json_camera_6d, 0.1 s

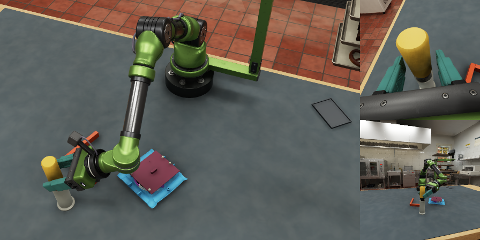R -313 137 1007, -88 24 41, 10 -75 65, 56. Camera 993, 0 -65 -76
{"arm": {"position": [-0.313, 0.137, 1.007], "rotation": [-0.466, -0.611, -0.640, 0.099, -0.755, 0.649], "gripper": 0.056}}

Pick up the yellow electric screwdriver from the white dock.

{"arm": {"position": [-0.313, 0.138, 1.007], "rotation": [-0.466, -0.611, -0.640, 0.098, -0.755, 0.649], "gripper": 0.016}}
